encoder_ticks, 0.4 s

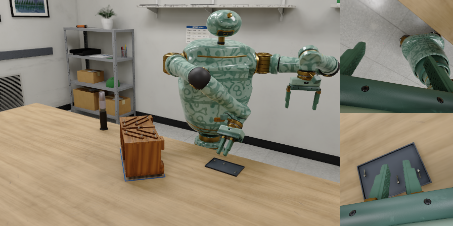R joints 101 -6 -128 103 -153 118 130, 428 -73 60, 47 -53 -71, -79 -61 -7, 23. L joints 101 53 -76 112 144 -131 87, 454 250 272, -1 0 -100, -34 -94 0, 100. Torso joints 280. Base. Camera 1535 -492 626, -94 15 -32, 16 99 2
3195,1974,589,3222,311,3395,3529,23,3200,2657,1180,3326,3687,563,3042,100,280,0,0,2048

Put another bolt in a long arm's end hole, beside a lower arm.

3148,1912,554,3139,316,3381,3484,22,3199,2657,1181,3327,3687,564,3042,100,280,0,0,2048
